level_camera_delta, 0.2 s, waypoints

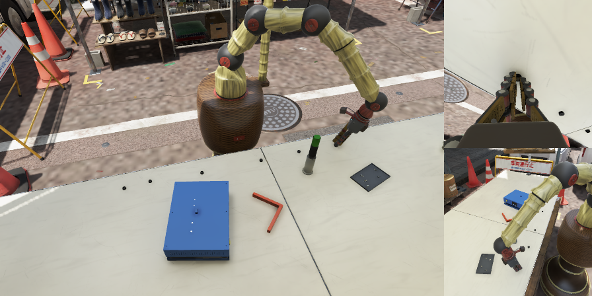R 534 933 968, -27 95 15, -51 0 -86, 6. Base. Camera 961, -3 70 71, 100 4 0

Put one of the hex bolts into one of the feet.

R500501500498500498499
